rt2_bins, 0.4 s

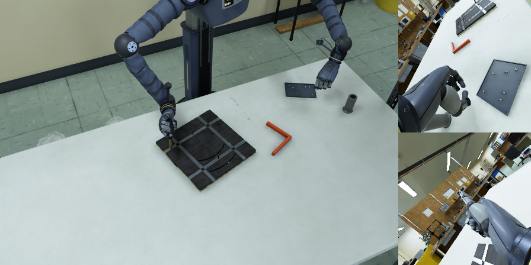R 427 -539 192, 99 10 11, 8 -98 19, 0, tips 65 95 80, 22 33 64, 6 30 59, -11 26 53, -28 40 72. L 558 187 74, 0 0 -100, -22 98 0, 1, tips 18 -35 106, 18 -59 108, 6 -43 74, -10 -40 66, -21 -39 59. Base. Camera 1246 -1119 1369, -49 41 -77, 64 77 0

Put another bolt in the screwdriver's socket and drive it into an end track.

0 128 128 128 128 128 128 255 128 128 128 128 128 128 128 128 128 128 128 128 128 128 128 128 128 128 128 128 128 253 128 128 128 128 128 128 128 128 128 128 128 128 128 128 128 128 128 128
